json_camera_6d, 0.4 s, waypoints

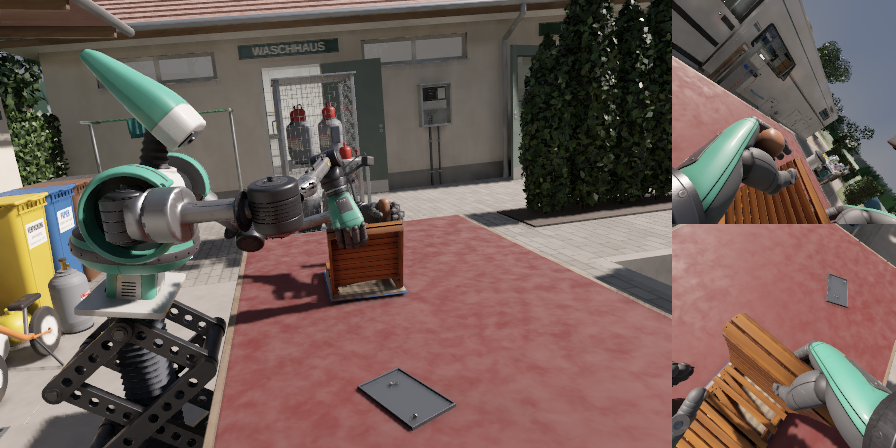R 57 45 1191, 17 74 65, 32 58 -75, 0, tips 19 41 123, 22 56 122, 4 48 126, -12 47 120, -27 53 108. L 139 -28 1251, 0 20 -98, -99 10 2, 21, tips 14 -26 125, 21 -62 125, 4 -62 125, -13 -63 121, -28 -66 109. Base. Camera 481, -9 -97 -22
{"right": {"position": [0.057, 0.045, 1.191], "rotation": [0.931, -0.338, 0.137, 0.321, 0.582, -0.747], "gripper": 0.000, "thumb": [0.019, 0.041, 0.123], "index": [0.022, 0.056, 0.122], "middle": [0.004, 0.048, 0.126], "ring": [-0.012, 0.047, 0.120], "little": [-0.027, 0.053, 0.108]}, "left": {"position": [0.139, -0.028, 1.251], "rotation": [-0.102, -0.975, -0.199, -0.995, 0.100, 0.018], "gripper": 0.021, "thumb": [0.014, -0.026, 0.125], "index": [0.021, -0.062, 0.125], "middle": [0.004, -0.062, 0.125], "ring": [-0.013, -0.063, 0.121], "little": [-0.028, -0.066, 0.109]}, "base": [0.000, 0.000, 0.000]}

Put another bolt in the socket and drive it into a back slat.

{"right": {"position": [0.057, 0.044, 1.192], "rotation": [0.930, -0.339, 0.142, 0.323, 0.568, -0.757], "gripper": 0.000, "thumb": [0.022, 0.081, 0.099], "index": [0.020, 0.044, 0.117], "middle": [0.006, 0.034, 0.118], "ring": [-0.011, 0.046, 0.119], "little": [-0.026, 0.051, 0.108]}, "left": {"position": [0.138, -0.028, 1.243], "rotation": [-0.093, -0.971, -0.219, -0.996, 0.093, 0.014], "gripper": 0.005, "thumb": [0.015, -0.031, 0.124], "index": [0.021, -0.062, 0.126], "middle": [0.004, -0.062, 0.125], "ring": [-0.012, -0.063, 0.121], "little": [-0.027, -0.066, 0.109]}, "base": [0.000, 0.000, 0.000]}
